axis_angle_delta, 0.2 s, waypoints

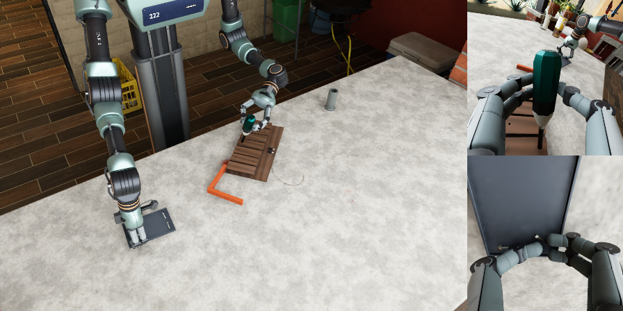R 585 -423 6, 9 -13 -99, 100 4 8, 6, tips 0 -12 129, 12 11 131, -12 11 131. L 469 83 160, 44 -85 -29, -79 -52 32, 27, tips 0 23 145, 12 -21 147, -12 -22 146. Base. Camera 1252 -496 964, -59 39 -70, 55 84 0

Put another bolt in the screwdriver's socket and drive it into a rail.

right position: 0.0 0.0 0.1; rotation: 0.61 -0.13 -0.78 0.8; gripper: 0.6; thumb: 0.0 0.0 0.1; index: 0.0 0.0 0.0; middle: 0.0 0.0 0.0
left position: 0.1 0.0 1.9; rotation: 0.96 -0.12 0.27 0.2; gripper: 1.2; thumb: 0.0 -2.7 -1.2; index: 0.0 2.3 -0.9; middle: 0.0 2.1 -0.8
base: 0.0 0.0 0.0
